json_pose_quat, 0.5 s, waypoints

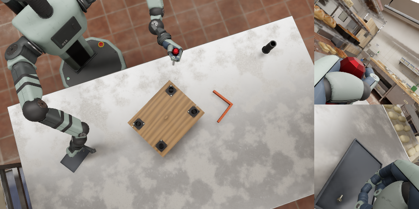R 484 -410 28, -1 8 -100, -13 -99 -7, 0, tips 15 34 91, 16 44 92, 5 37 56, -9 35 49. L 606 196 372, 56 -82 9, -82 -57 -7, 0, tips 31 -55 86, 16 -29 60, 4 -28 60, -8 -25 55. Base. Camera 779 -100 1418, -10 11 -99, 75 66 0
{"right": {"position": [0.484, -0.410, 0.028], "rotation": [0.038, -0.997, 0.066, 0.007], "gripper": 0.000, "thumb": [0.015, 0.034, 0.091], "index": [0.016, 0.044, 0.092], "middle": [0.005, 0.037, 0.056], "ring": [-0.009, 0.035, 0.049]}, "left": {"position": [0.606, 0.196, 0.372], "rotation": [0.319, 0.586, -0.336, 0.665], "gripper": 0.000, "thumb": [0.031, -0.055, 0.086], "index": [0.016, -0.029, 0.060], "middle": [0.004, -0.028, 0.060], "ring": [-0.008, -0.025, 0.055]}, "base": [0.000, 0.000, 0.000]}

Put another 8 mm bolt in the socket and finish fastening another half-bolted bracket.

{"right": {"position": [0.481, -0.424, 0.027], "rotation": [0.027, -0.968, 0.251, 0.003], "thumb": [0.015, 0.038, 0.088], "index": [0.016, 0.041, 0.090]}, "left": {"position": [0.606, 0.196, 0.373], "rotation": [0.318, 0.587, -0.337, 0.664], "thumb": [0.029, -0.059, 0.083], "index": [0.018, -0.038, 0.046], "middle": [0.004, -0.038, 0.050], "ring": [-0.009, -0.035, 0.043]}}
